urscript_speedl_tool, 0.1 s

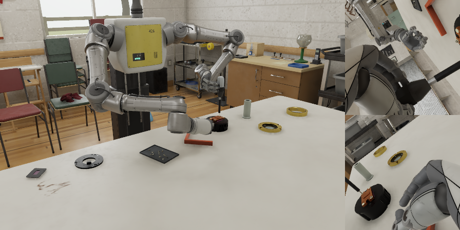R 126 492 1193, 3 43 90, 99 10 -8, 0, tips 18 40 123, 19 62 124, 7 47 80, -11 44 71. L 234 377 1406, 70 12 -71, 71 -3 70, 27, tips 15 -27 134, 25 -71 135, 7 -71 135, -10 -71 132. Base. Camera 583, -1 35 94, 100 2 0

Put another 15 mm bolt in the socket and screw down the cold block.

speedl(in_tool([0.000, 0.000, 0.000, 0.00, 0.00, 0.00]), a=5) # right
rq_move(254) # right
set_thumb([0.000, 0.000, 0.000]) # right
set_index([0.000, 0.000, 0.000]) # right
set_middle([0.000, 0.000, 0.000]) # right
set_ring([0.000, 0.000, 0.000]) # right
speedl(in_tool([0.013, -0.002, -0.002, 0.00, 0.00, 0.00]), a=5) # left
rq_move(224) # left
set_thumb([0.000, 0.000, 0.000]) # left
set_index([0.000, 0.000, 0.000]) # left
set_middle([0.000, 0.000, 0.000]) # left
set_ring([0.000, 0.000, 0.000]) # left
set_base([0.000, 0.000, 0.00])
